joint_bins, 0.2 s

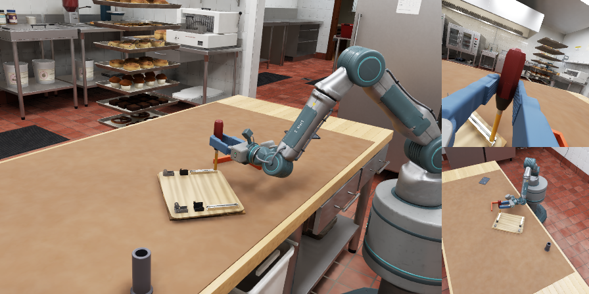R joints -47 44 107 -122 77 -24, 637 348 143, 99 -14 6, -14 -99 0, 30. Torso joints 6. Base. Camera -102 1410 609, 53 -77 -36, -81 -59 7

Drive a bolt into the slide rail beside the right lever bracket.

128 129 128 128 128 129 1 128 128 128 128
